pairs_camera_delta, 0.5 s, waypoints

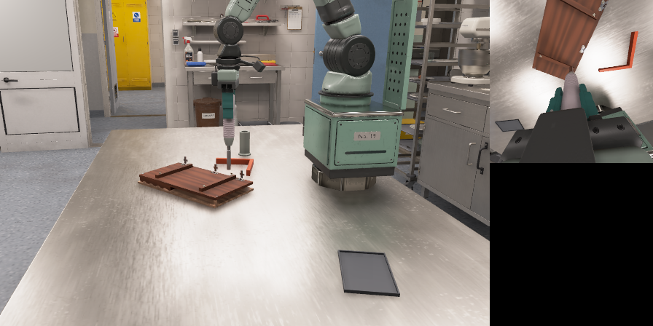R -45 -141 1221, 0 96 28, 8 -28 96, 32. Camera 443, 0 -96 -29

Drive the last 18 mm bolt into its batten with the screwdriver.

position x=+6 y=+4 z=-1 grip=-32
